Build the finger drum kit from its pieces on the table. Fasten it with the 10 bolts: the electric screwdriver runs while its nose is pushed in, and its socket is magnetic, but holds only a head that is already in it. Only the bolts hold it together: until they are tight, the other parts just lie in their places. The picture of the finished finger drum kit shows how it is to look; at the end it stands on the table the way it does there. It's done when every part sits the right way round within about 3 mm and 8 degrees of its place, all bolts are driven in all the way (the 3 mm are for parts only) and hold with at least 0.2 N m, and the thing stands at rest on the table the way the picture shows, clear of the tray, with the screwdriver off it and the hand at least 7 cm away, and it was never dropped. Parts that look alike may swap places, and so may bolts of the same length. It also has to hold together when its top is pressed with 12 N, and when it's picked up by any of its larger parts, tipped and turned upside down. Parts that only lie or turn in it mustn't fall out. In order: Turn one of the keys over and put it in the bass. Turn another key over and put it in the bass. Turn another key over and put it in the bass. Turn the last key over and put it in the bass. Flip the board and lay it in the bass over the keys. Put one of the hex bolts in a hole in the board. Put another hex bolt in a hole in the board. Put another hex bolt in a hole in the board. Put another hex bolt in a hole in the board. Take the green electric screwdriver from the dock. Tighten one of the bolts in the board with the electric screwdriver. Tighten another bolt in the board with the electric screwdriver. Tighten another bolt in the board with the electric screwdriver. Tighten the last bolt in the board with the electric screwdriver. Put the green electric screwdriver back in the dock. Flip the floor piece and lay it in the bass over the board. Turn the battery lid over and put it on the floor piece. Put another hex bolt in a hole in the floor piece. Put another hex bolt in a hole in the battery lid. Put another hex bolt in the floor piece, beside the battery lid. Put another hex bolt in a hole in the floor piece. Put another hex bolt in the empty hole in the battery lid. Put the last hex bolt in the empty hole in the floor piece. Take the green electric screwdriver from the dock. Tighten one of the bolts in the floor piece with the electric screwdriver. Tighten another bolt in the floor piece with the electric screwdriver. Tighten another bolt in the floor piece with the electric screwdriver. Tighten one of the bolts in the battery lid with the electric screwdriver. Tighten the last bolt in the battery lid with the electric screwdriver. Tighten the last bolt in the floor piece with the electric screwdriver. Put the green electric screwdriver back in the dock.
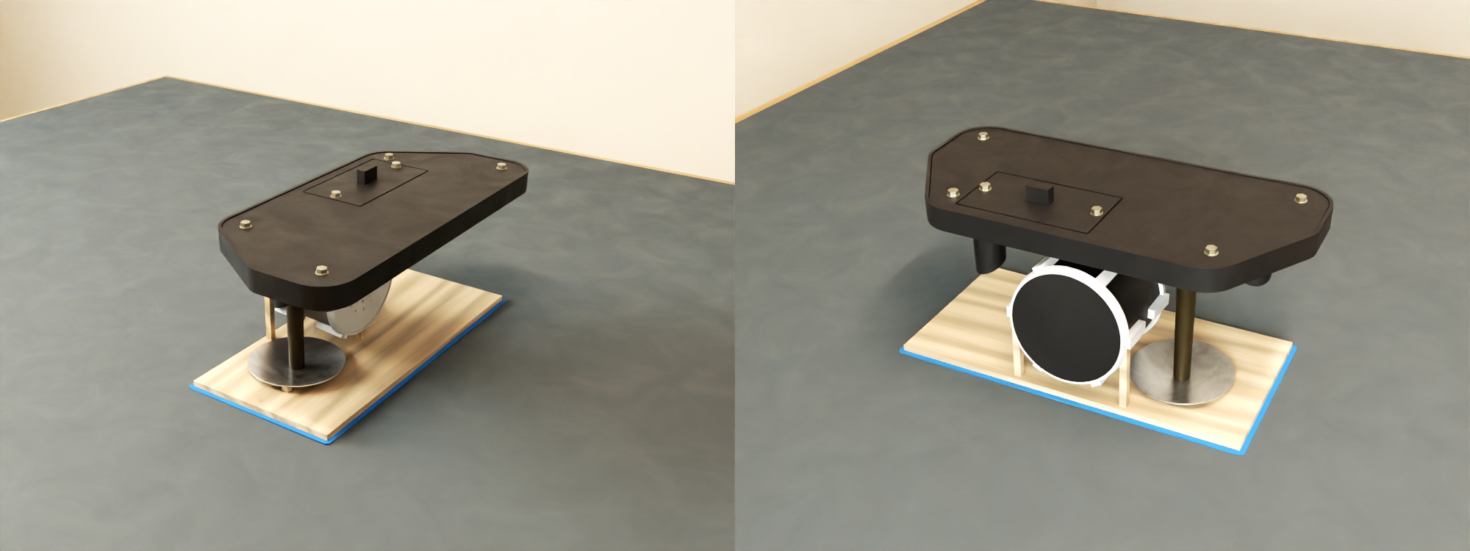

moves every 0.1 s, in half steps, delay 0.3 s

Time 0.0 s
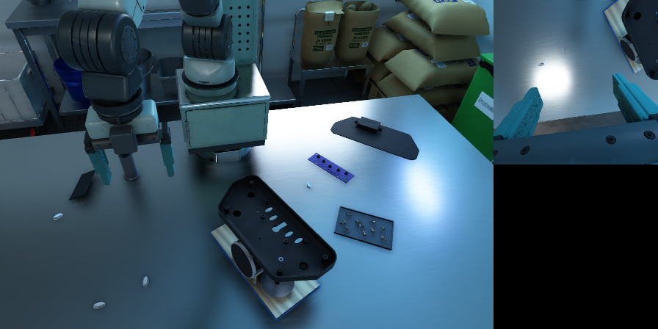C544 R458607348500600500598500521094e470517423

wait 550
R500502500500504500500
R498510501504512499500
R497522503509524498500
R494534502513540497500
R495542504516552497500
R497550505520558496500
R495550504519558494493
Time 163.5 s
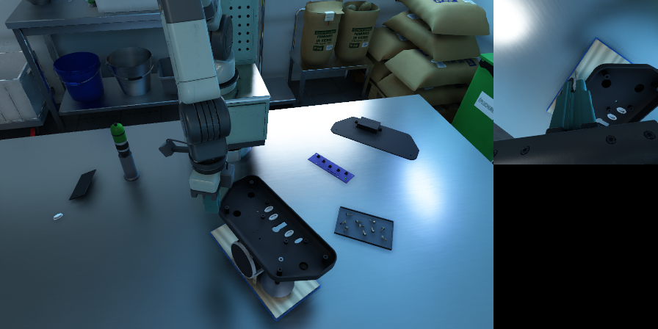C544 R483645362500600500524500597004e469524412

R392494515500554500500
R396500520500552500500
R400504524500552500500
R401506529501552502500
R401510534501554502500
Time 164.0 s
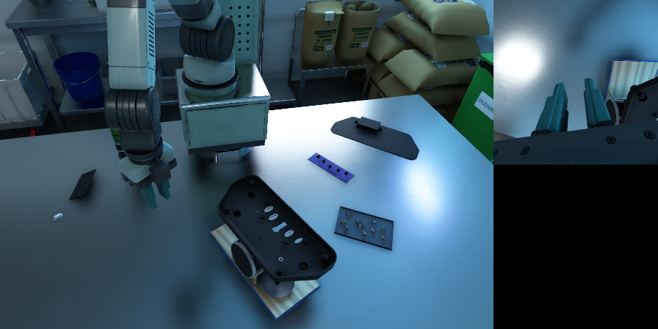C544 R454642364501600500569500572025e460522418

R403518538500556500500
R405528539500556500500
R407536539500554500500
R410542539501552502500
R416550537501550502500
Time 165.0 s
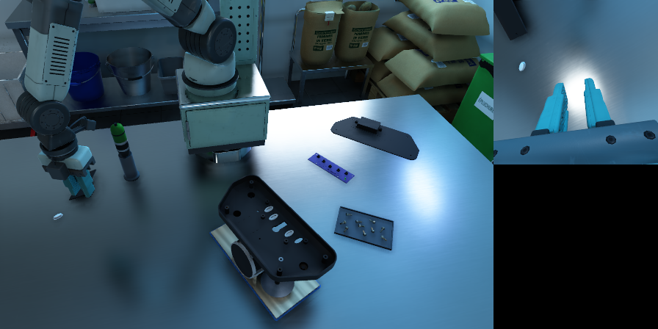C544 R404659383500600500598500480025e437532417

R428568514500540503500
R431566511498538501500
R442556509500530500500
R458544509500522500500
R477524504498512501500
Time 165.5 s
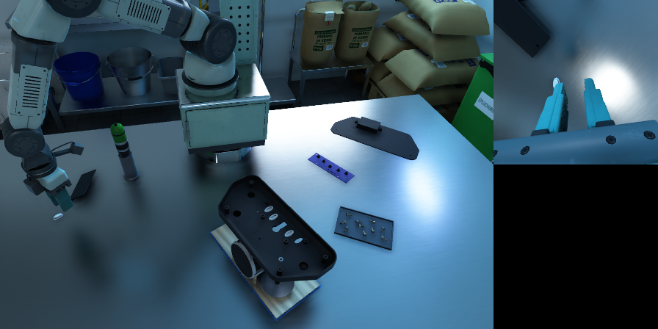C544 R383678388500600500583500444025e421549412

R490510503
R497502500
hold
hold
hold
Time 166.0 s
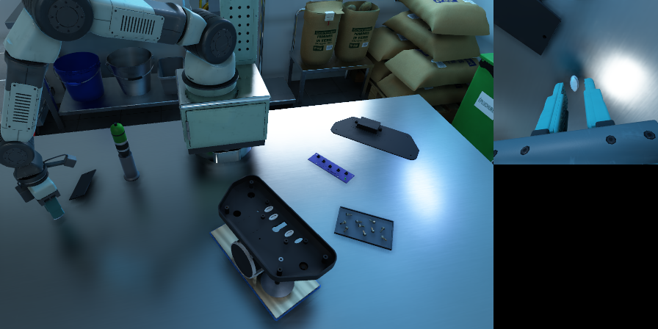C544 R375686389500600500574500433025e415559412

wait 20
R500500500500502500500
R500506500500504500500
R498514501500508500500
R497518503500510500500
R496518501500510500500
R498518501500510500500
R500514500500510500500
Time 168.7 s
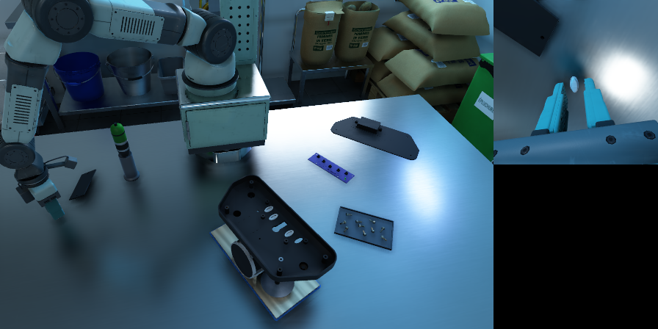C544 R375687389500600500572500430025e414561411

R500508500
hold
R500500500
R500500500500500500475
hold
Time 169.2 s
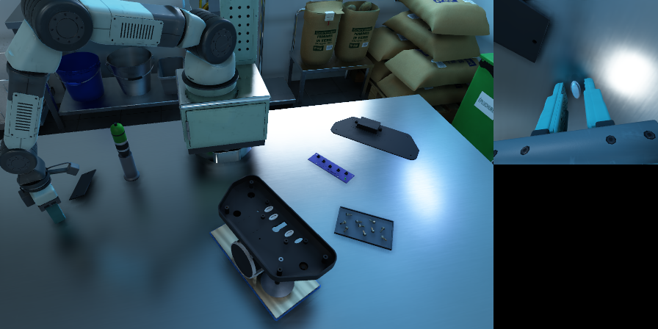C544 R375691390500600500566500425025e413564410

hold
hold
hold
hold
hold
hold
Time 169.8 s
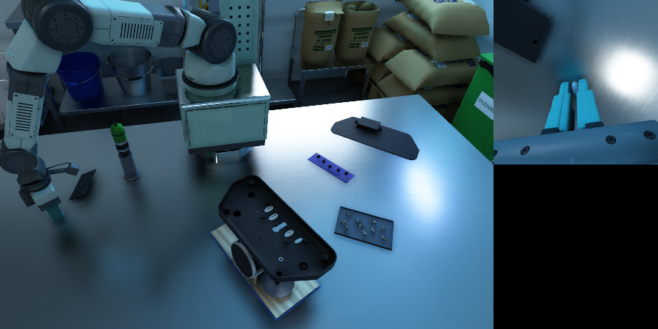C544 R375691390500600500566500425010e413564410

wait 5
R500492500
R500482500
R500480500500486500500
R500488500500464500500
R500496500500448500500
R500500500500442500500
R498500501500438500500
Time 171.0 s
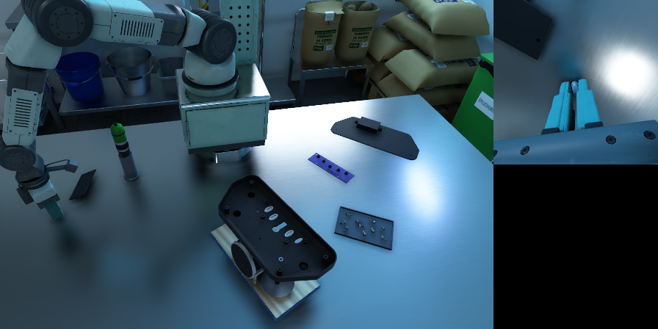C544 R375688390500600500569500427010e414562411

R499502498500436500500
R499502498500438500500
R502502499500438500500
R501502502500440500500
R501502502500442500500
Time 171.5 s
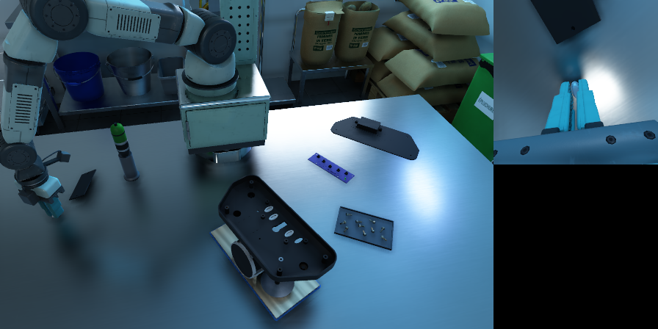C544 R374688390500600500596500474010e411561416

R501508502500456500500
R501518502500476500500
R500518500500490500500
hold
hold
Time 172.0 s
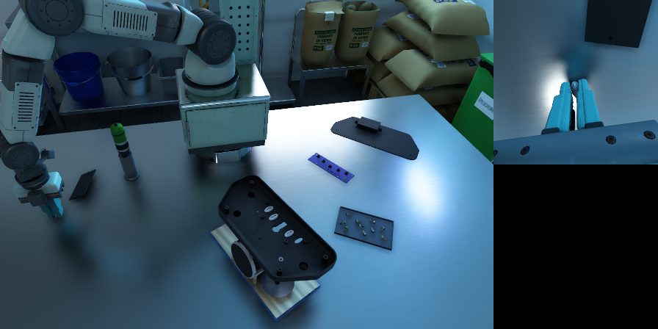C544 R375689390500600500597500526010e407562420

hold
hold
hold
R500500500500500500515
R500500500500500500511
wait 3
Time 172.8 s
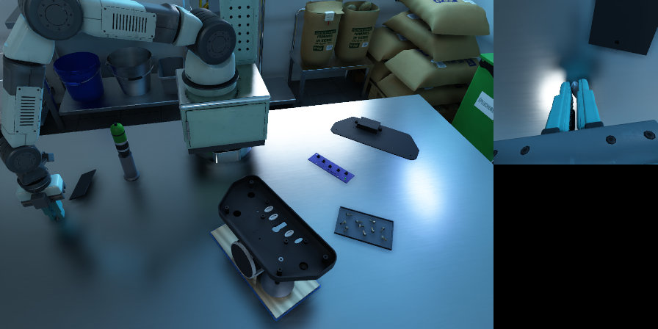C544 R375691390500600500595500530010e406564419

R500490500
R498472501
R498470501514500504500
R501484504535500510504
R501492502547500515500
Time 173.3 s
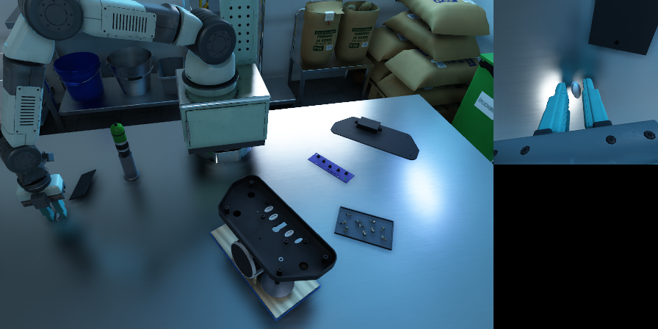C544 R375691390500600500595500530021e407563420

R498496504551500517500
R500496506554500517500
R501494504554500517500
R501492502554500517500
R501492502555500519500
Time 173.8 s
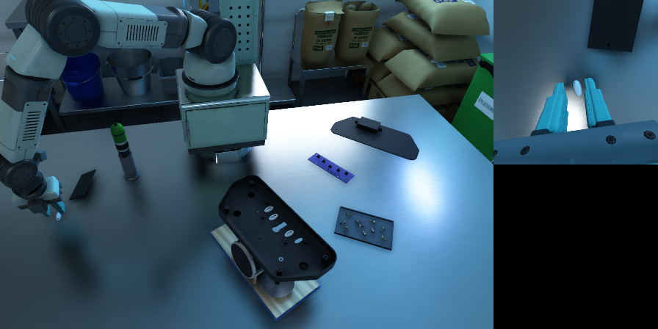C544 R374686391491595530595500530025e420566403

R501492502554500517500
R501492502547500515500
R500494500539500512500
R500496500528500508500
R501498502517498504500
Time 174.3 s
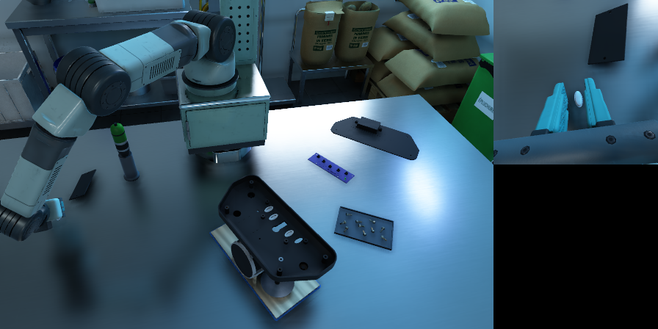C544 R374684391478567571596500529025e432588388

R501500502
R500500500501500502500
R500500500
hold
hold
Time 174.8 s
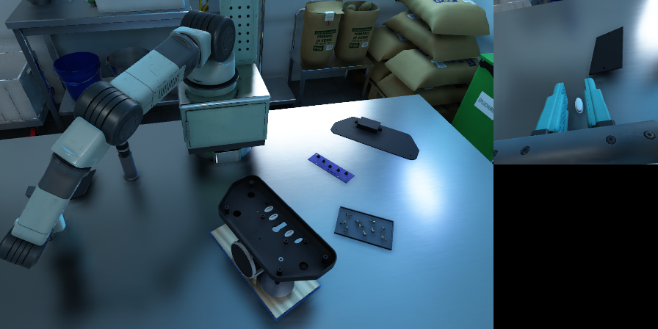C544 R375682391474548583595500530025e435602386

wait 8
R500508500
R500518500500498500500
R500524500
R499526498500498500500
R497518500
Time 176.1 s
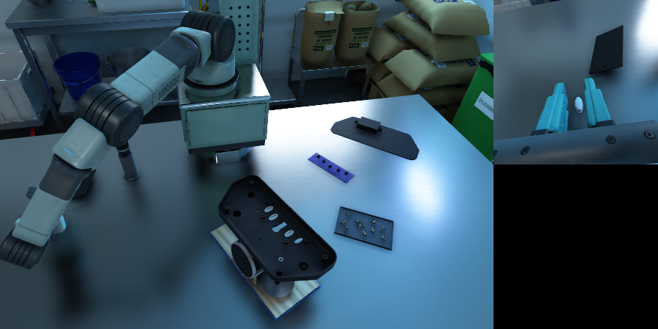C544 R375684391474548584595500530025e435603386

R500508500
R500502500
R500500500500500500481
hold
hold
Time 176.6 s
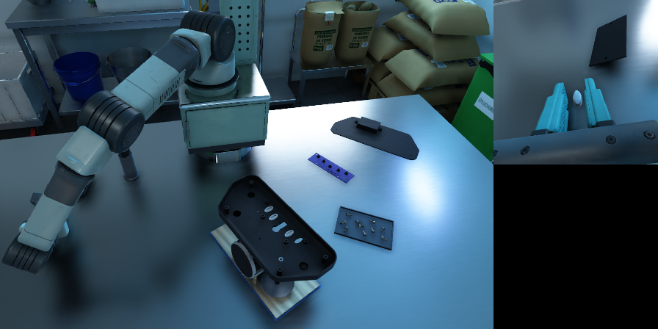C544 R375688391473548583595500531025e435608387

hold
hold
hold
hold
R500500500500500500496
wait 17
R500494500
R502478499
R503470497493496495500
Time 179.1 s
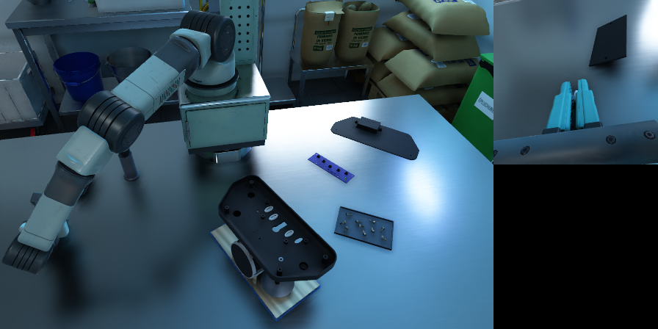C544 R375688391473548583595500531009e434608387

R513480494476486487500
R523490491460478481500
R532496488452476478500
R533500490451476473500
R533502490453476472500
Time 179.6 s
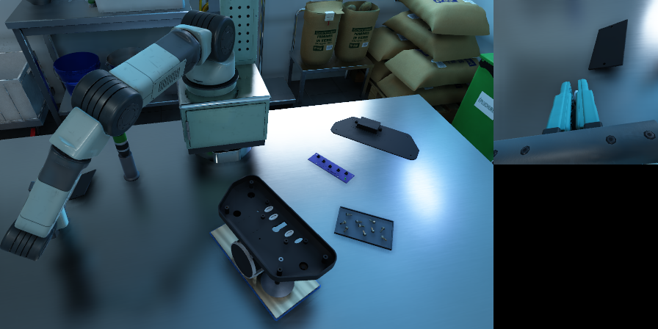C544 R376683391470559575593498538009e436595386

R535502489453476469500
R537502487453476466500
R537502487455476465500
R538504486458476462500
R538504486462474461500
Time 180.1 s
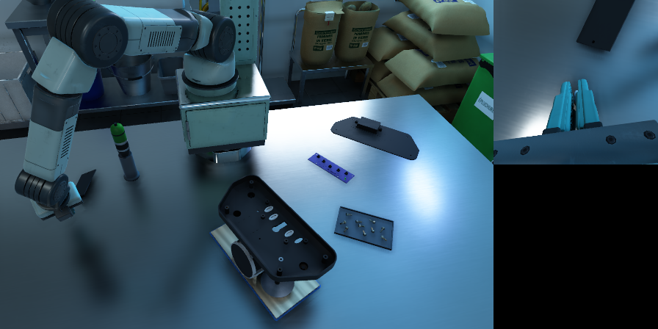C544 R386684388478591534581498559009e434564394

R539506488462474459500
R539508490464476457500
R542510493464476454500
R542510493466476453500
R539510493470478455500
